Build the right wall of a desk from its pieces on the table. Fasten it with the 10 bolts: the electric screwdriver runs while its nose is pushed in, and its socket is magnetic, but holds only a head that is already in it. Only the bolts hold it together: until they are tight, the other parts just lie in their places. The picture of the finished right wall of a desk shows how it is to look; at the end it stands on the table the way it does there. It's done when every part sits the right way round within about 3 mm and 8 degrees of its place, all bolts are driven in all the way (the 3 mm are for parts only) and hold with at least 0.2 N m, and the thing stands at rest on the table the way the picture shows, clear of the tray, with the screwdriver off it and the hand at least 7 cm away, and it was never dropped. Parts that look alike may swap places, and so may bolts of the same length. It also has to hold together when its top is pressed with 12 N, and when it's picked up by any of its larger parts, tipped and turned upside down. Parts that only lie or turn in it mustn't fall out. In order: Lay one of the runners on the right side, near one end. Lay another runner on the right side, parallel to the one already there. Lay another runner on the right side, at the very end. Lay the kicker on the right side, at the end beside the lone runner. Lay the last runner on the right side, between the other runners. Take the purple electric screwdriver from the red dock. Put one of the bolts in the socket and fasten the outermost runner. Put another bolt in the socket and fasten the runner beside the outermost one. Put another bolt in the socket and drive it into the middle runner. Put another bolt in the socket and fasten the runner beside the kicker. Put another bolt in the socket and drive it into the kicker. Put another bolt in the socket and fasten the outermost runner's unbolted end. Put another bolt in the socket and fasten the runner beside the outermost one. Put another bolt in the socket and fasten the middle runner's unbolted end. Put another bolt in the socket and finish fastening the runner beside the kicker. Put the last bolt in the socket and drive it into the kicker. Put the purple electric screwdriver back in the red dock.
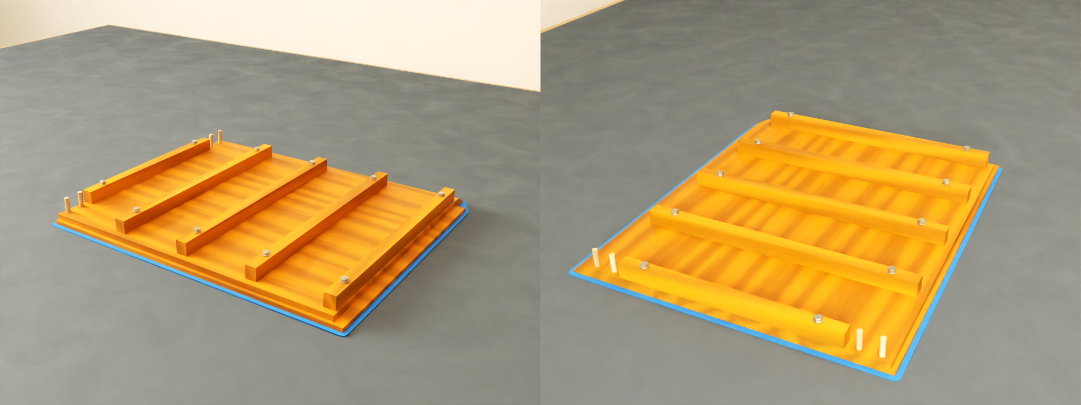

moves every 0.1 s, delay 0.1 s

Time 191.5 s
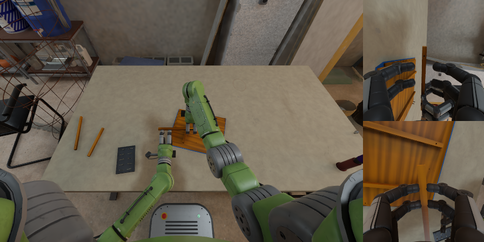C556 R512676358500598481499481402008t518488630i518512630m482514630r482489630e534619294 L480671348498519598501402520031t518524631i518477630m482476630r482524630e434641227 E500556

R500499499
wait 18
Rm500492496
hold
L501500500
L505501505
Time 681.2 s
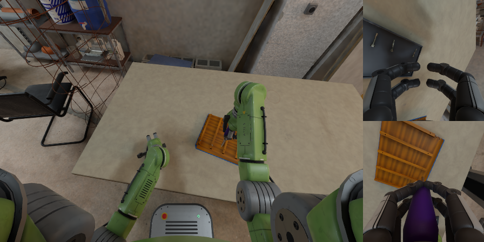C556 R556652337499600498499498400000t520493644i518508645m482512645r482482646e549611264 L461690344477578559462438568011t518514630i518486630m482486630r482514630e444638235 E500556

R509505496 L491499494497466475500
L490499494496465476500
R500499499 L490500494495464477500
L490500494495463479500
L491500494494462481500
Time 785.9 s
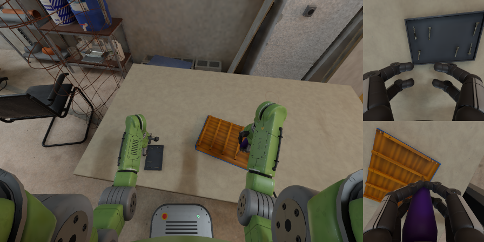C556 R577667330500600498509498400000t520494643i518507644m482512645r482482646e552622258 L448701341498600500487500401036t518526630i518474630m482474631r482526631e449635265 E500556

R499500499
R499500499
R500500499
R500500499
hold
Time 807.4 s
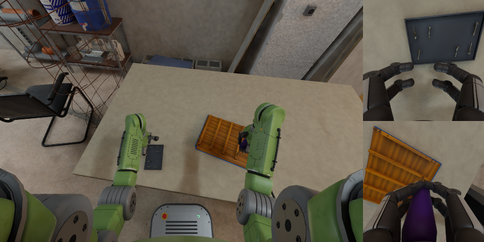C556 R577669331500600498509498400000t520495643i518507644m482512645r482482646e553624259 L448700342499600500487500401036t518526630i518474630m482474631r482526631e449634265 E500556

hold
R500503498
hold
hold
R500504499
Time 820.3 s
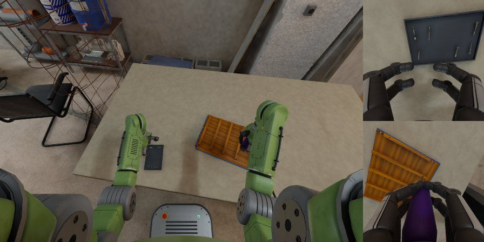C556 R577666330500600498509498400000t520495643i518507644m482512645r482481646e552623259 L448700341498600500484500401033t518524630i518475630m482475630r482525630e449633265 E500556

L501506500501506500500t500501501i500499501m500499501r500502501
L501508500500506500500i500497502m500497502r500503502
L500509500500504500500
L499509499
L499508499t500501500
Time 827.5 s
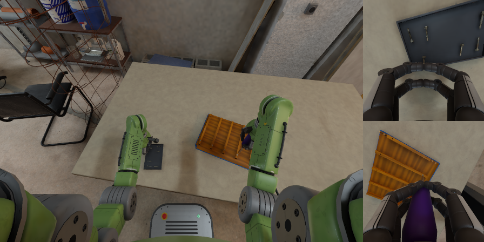C556 R577659330500600499509499400000t520495643i518507644m482512645r482481646e553620259 L448701342499600501472501404000t518507630i518494630m482494630r482506630e449635265 E500556

L500479500500517501500
L500486499499527501500
L500493499499539500500
L500499498499546500500
L499500498500548500500
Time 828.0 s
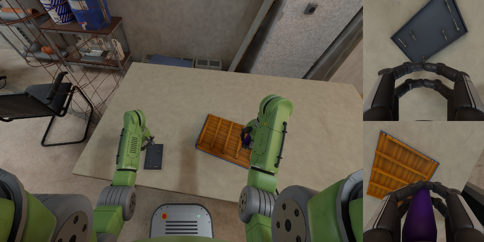C556 R577659330500600498509498400000t520495643i518507644m482512645r482481646e553619260 L448693342499600501430500429000t518507630i518494630m482494630r482506630e449633265 E500556

L499500498500548500500
L499500498500548500500
L500500499500549500500
L500500499500549500500
L500499499500548500500
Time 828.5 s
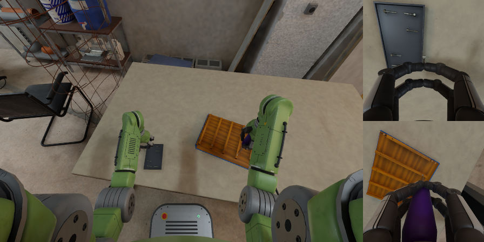C556 R577659330500600498509498400000t520495643i518507644m482512645r482481646e553619260 L447694342500600501400500508000t518507630i518494630m482494630r482506630e449631264 E500556

L499500499500548500500
L499499500500549500500i500505497e499492502
L499499499500549500500
L500499499501549500500
L500500499500548500500
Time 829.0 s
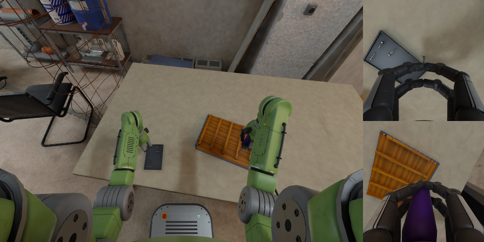C556 R577660330500600498509498400000t520495643i518507644m482512645r482481646e553620260 L447695343501600501443500582000t518507630i518494630m482494630r482506630e449629264 E500556

L500499499500548500500
L500498500500548500500
L500499499500549500500
L499499499500549500500
L499499498500541500500
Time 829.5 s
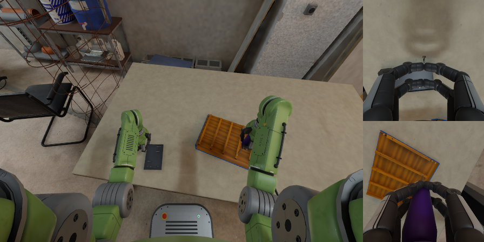C556 R577660330500600498509498400000t520495643i518507644m482512645r482481646e553620260 L447695344501600499527500596000t518507630i518494630m482494630r482506630e449627266 E500556

L499497497501529500500
L500495496500521499500e500493499
L501493496500519499500
L503492496500520500500
L505491496500520500500
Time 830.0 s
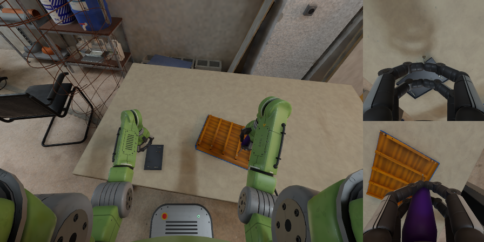C556 R576661330500600498509498400000t520495643i518507644m482512645r482481646e553621259 L448694343501600499569500572000t518507630i518494630m482494630r482506630e449625266 E500556

L506489497500518500500
L507488498501515501500
R494496504500502500500 L510488499503513502500
R485494510500505500500 L514490498505510503500
R476491516499507500500e498491513 L516492499509506505500
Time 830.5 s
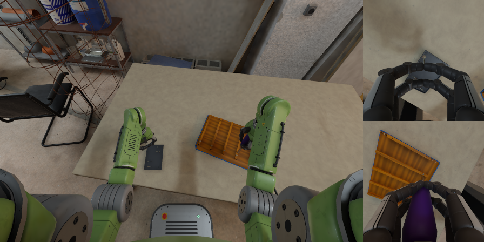C556 R575661332500600498507498400000t520495643i518507644m482512645r482481646e553621260 L452688342499600502587500549000t518507630i518494630m482494630r482506630e450622264 E500556

R471488518499509500500 L517495500512502506500
R470486520499510499500 L518498502514500507500
R469488520499510499500 L519501502514500508500
R469486520499510500500 L519502502515500508500
R467485519500510500500e493486520 L518504501516500507500
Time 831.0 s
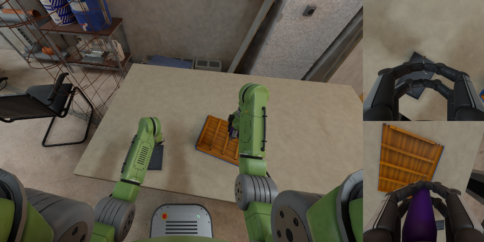C556 R560657342501600495490496401000t520495643i518507644m482511645r482481646e551618269 L462687344486596524589501546000t518507630i518494630m482494630r482506630e451625255 E500556

R465485518500510500500t498509495 L518504501516500507500
R463486516500509500500 L519503501516500508500
R463488514499508500500e489487518 L519503502515500508500
R464489513500507500500 L519504502515500508500e498511496
R464491511500506500500e488488514 L518504503516501508500
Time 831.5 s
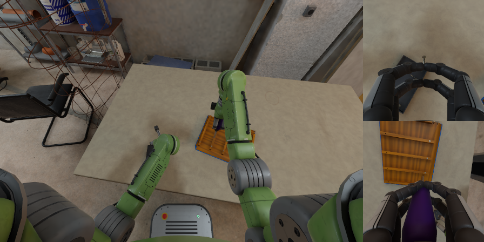C556 R542651351501600493474494404000t520495643i518507644m482511645r482481646e546612279 L471690346473583549588501547000t518507630i518494630m482494630r482506630e450630248 E500556

R463494508500505500500 L516505502516501508500
R462491505500504500500e486488510 L515502504515500507500
R461493501500503500500 L513505503515500507500
R461491500e485488506 L511503504516500508500e505511505
R462492498 L510504503515500508500
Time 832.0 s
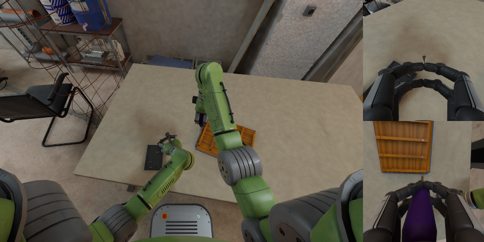C556 R522648355502600492466493406000t520495643i518507644m482511645r482481646e539606285 L479691348463562569588501547000t518507630i518494630m482494630r482506630e451634248 E500556

R462493498e485491505 L509503503515500508500
R461495498 L507502503515501508500t500498499
R459495497e483489506 L504502503515501508500
R458494497 L503501504516500508500
R460495497 L501501503515500508500
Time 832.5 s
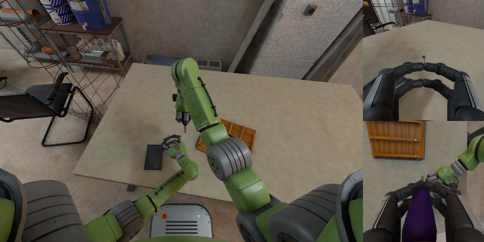C556 R502644354502600492467493406000t520495643i518507644m482511645r482481646e531600288 L483690351456535583589501546000t518507630i518494630m482494630r482506630e455637251 E500556

R464497497 L499501502514500507500
R469500499e484497507 L498501501512500506500
R474503501 L498501501510501505500
R481507501 L499500500507500504500
R488508499 L500499499504500502500i500505496
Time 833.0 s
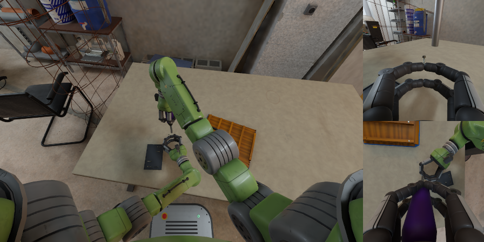C556 R485644354502600492467493406000t520495643i518507644m482511645r482481646e522597292 L482689352454511588589501546000t518507630i518494630m482494630r482506630e460640255 E500556

R495507498
hold
hold
hold
R501498500500501500500
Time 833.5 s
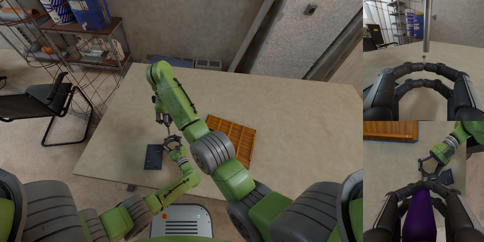C556 R483647354501600492467493406000t520495643i518507644m482511645r482481646e520599292 L482689352454509588589501546000t518507630i518494630m482494630r482506630e461640256 E500556

hold
hold
hold
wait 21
L501499500500499500500
L502498501500497500500
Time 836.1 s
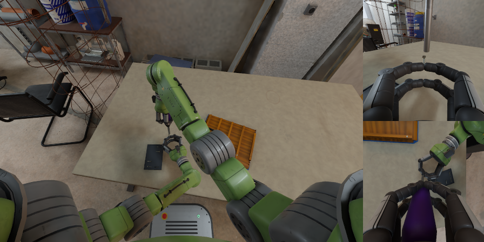C556 R483647354501600492466493406000t520495643i518507644m482511645r482481646e520599292 L482689352454509588589501546000t518507630i518494630m482494630r482506630e461640256 E500556

L503496501500495500500
L503496500500495500500
L502497500500497500500
L500497500
hold
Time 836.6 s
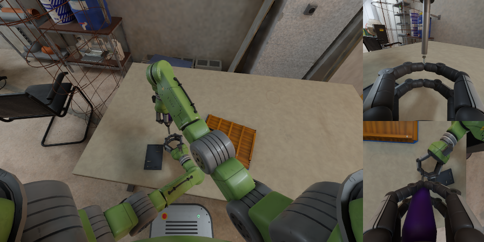C556 R483647354501600492466493406000t520495643i518507644m482511645r482481646e520599292 L483688353448509585586501552000t518507630i518494630m482494630r482506630e465639258 E500556

L500497499
L501497499
L501497499
hold
L500498499
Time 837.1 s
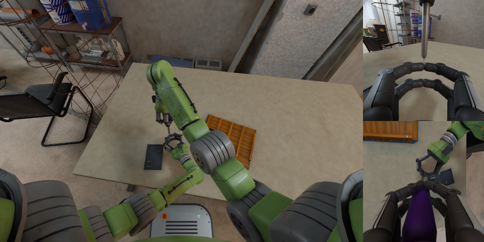C556 R483647354501600492466493406000t520495643i518507644m482511645r482481646e520599292 L483687353448509585585501552000t518507630i518494630m482494630r482506630e465639258 E500556

hold
hold
hold
L501499499
hold
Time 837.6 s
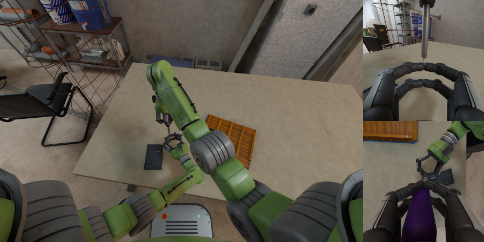C556 R483647354501600492466493406000t520495643i518507644m482511645r482481646e520599292 L483687353448509585585501552000t518507630i518494630m482494630r482506630e465639258 E500556

hold
hold
hold
hold
Lt500498500
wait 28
Lt500499500
hold
hold
hold
hold
hold
hold
hold
hold
hold
hold
hold
hold
hold
hold
hold
hold
hold
R500498499
R500497499 L500500499
R499494499 L500502499
R499492499 L500504499
R499489500 L501505499
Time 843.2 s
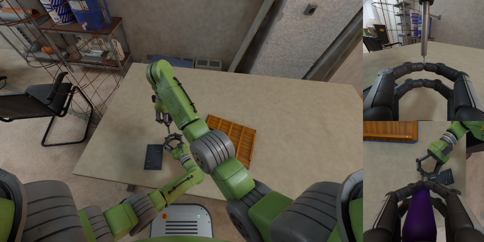C556 R482646354502600492466493406000t520495643i518507644m482511645r482481646e520598293 L483688353448509585585501552000t518507630i518494630m482494630r482506630e465639258 E500556

R501488500 L501505499t500498498i500503498
R511488498 L494504498496503499500t500499498i500502499m500503498r500497498
R525492495 L486500499491507496500t500501500i500499501m500500499r500500499
R538496493 L478498497488510489500t500506501i500493501m500494500r500506500
R546497494 L476497496488509482500t500503501i500495501m500497500r500503500
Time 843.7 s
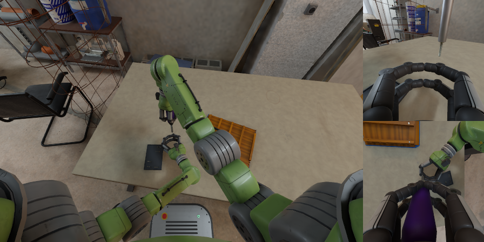C556 R489642354501600492466493406000t520495643i518507644m482511645r482481646e522596291 L480690353454518587589501547000t518507630i518495629m482493630r482507630e460639255 E500556

R550500496 L479498495492502473500t500506501i500493501m500494501r500506501
R551504498 L485498496496493465500t500502501i500497501m500498501r500502501
R551509499 L489499496498485461500t500503500i500496500m500496500r500504500
R552511499 L491499497499481461500m500498500r500502500
R552511499 L493499496499479462500
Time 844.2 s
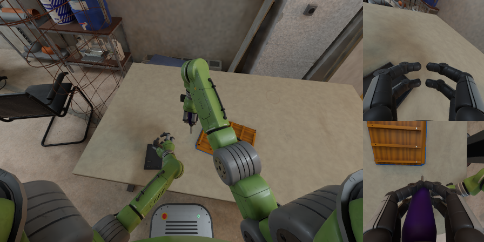C556 R514644353501600493466493406000t520495642i518507644m482511645r482481646e535598285 L470690351468549581572458555009t518513631i518487631m482487630r482513630e446637242 E500556

R552510498e519511492 L493499495499478464500
R552509496 L493499494499476465500e501498497
R551509494501500499500e517514491 L494499495499474466500
R552506491 L495498496499472467500e504496502
R552508485501500500500e516514486 L495500496498470469500
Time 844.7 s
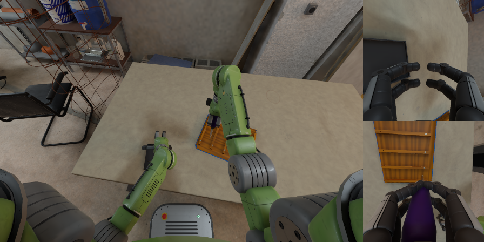C556 R541648351501600493466494406000t520495642i518507644m482511645r482481646e545602280 L467689349475570567505432573011t518513630i518486630m482487630r482513630e445634239 E500556

R551503483 L495497496497469471500e506495508
R550506480e513513484 L495501494496468473500
R549500480501500500500 L495498496496466474500e506496510
R548502478501500500500e511509486 L494502495495465475500
R548499478502499500500 L494498497496464477500e506496513
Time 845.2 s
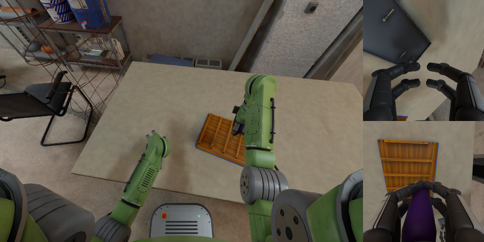C556 R568650342499600495466495406000t520495642i518507644m482511645r482481646e552607271 L464689346481585549433452557011t518513630i518486630m482487630r482513630e447634242 E500556

R546503476e509507488 L494501496495464479500
R545500477501500500500 L495498497494463480500
R543501479 L495501496493462481500e505498517
R536503484501500500500 L495499496493461483500
R526508490 L495500495493461485500
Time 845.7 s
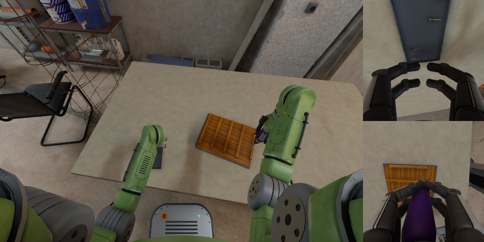C556 R591651332498600498466497406000t520495642i518507644m482511645r482481646e557609265 L462690343488595529401487500011t518513630i518486630m482487630r482513630e450633249 E500556

R513507495 L495501495492460487500
L494501496492459489500
L494502497491459491500
L494504496491460492500
L495510496493468494500
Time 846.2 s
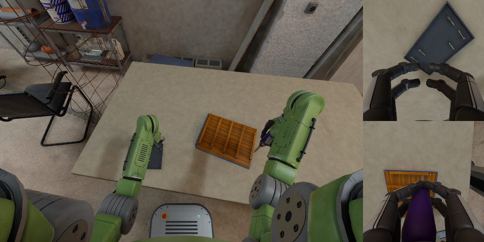C556 R596654330498600498466497406000t520495642i518507644m482511645r482481646e559610265 L460691341495599509426502433011t518513630i518486630m482487630r482513630e451632258 E500556

L496516496495478496500
L498514497497488498500
L499508499
hold
hold
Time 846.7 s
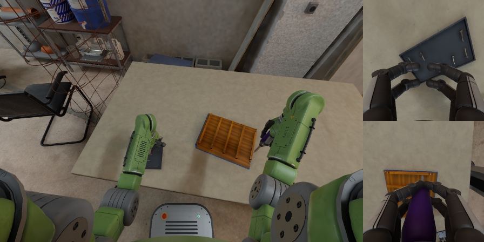C556 R596654330498600498466498406000t520495642i518507644m482511645r482481646e559610265 L459697339498600501448499415011t518513630i518486630m482487630r482513630e451634263 E500556

hold
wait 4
R500500499
R500502499
R500505498
R499507498
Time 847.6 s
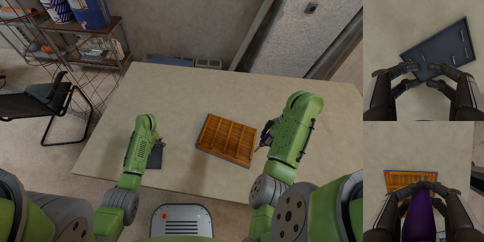C556 R596655330498600498466497406000t520495642i518507644m482511645r482481646e559611265 L459697339498600501447500415011t518513630i518486630m482487630r482513630e451634263 E500556

R499507498500500499500
R499505499
R499503499
R500501500
hold
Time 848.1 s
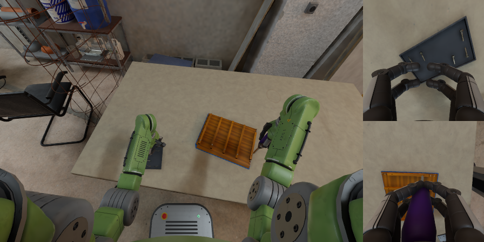C556 R596659330499600498466497406000t520495642i518507644m482511645r482481646e558613264 L459697339498600501447500415011t518513630i518486630m482487630r482513630e451634263 E500556

hold
hold
hold
hold
hold
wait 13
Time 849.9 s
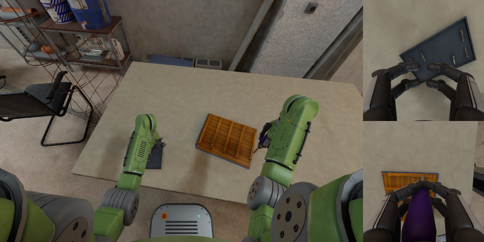C556 R597659330499600498466498406000t520495642i518507644m482511645r482481646e558613264 L459697339498600501447500415011t518513630i518486630m482487630r482513630e451634263 E500556

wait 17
R498499499
R497500498
R497501498
R498501499
R499501499
hold
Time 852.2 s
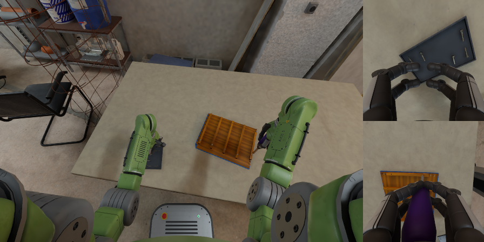C556 R596660330499600498466497406000t520495642i518507644m482511645r482481646e558614264 L459697339498600501447500415011t518513630i518486630m482487630r482513630e451634263 E500556

R500500499
hold
R499500499
hold
hold
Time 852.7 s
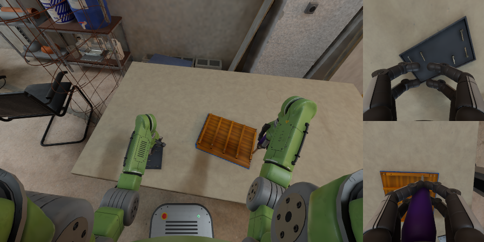C556 R596661330499600498466498406000t520495642i518507644m482511645r482481646e558614264 L459697339498600501447500415011t518513630i518486630m482487630r482513630e451634263 E500556

hold
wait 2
Re501509501
Le500500500
hold
hold
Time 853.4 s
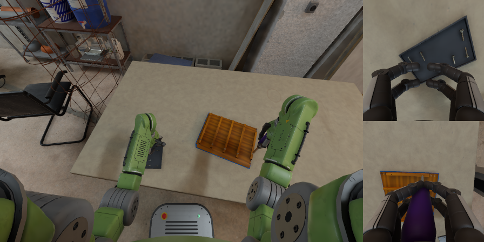C556 R596659330499600498466498406000t520495642i518507644m482511645r482481646e558615264 L459695340498600501447500415011t518513630i518486630m482487630r482513630e451633263 E500556

hold
hold
hold
hold
hold
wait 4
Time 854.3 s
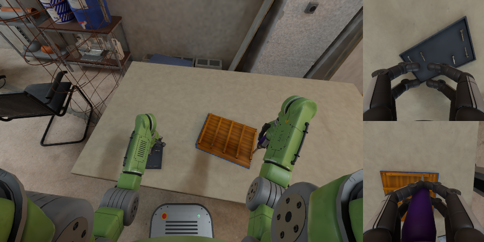C556 R596660330499600498466498406000t520495642i518507644m482511645r482481646e558615264 L459696340498600501447500415011t518513630i518486630m482487630r482513630e451633263 E500556

hold
hold
hold
hold
hold
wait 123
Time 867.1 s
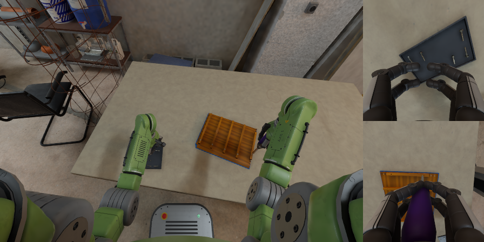C556 R596660330499600498466498406000t520495642i518507644m482511645r482481646e558615264 L459696340498600501447500415011t518513630i518486630m482487630r482513630e451633263 E500556

hold
hold
hold
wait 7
R500497498
R499494497
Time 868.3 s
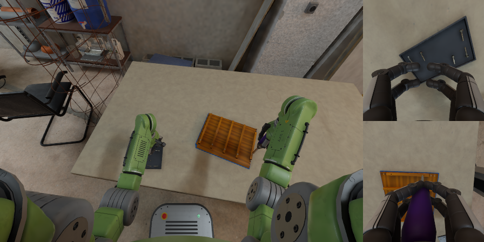C556 R596660330499600498466498406000t520495642i518507644m482511645r482481646e558615264 L459696340498600501447500415011t518513630i518486630m482487630r482513630e451633263 E500556

R499494496
R498495496
R498497496
R498498497
R499500499
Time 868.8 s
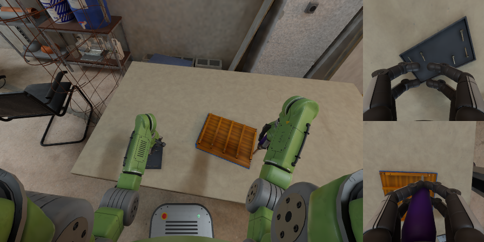C556 R595659328499600498466498406000t520495642i518507644m482511645r482481646e558615263 L459696339498600501447500415011t518513630i518486630m482487630r482513630e451633263 E500556

R499501500
R499502499
R499502498
R500502498
R500501499
